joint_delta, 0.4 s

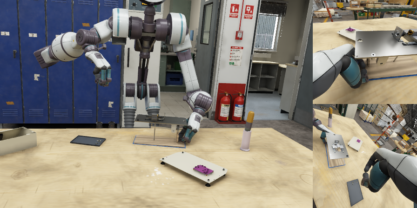R joints 41 61 -20 123 64 -73 11, 600 -301 273, 0 0 -100, 87 50 0, 0, tips 24 46 133, 27 71 136, 9 54 92. L joints 25 18 -13 101 39 -64 20, 650 103 6, -10 -50 -86, -99 9 6, 0, tips 24 -45 133, 27 -72 135, 8 -54 93. Torso joints 518. Base. Camera 1966 -312 532, -95 20 -24, 19 98 6

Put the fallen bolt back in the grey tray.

R501499500499500500500500t500500500i500500500m500500500 L500500499496500503498501i500500500m500500500
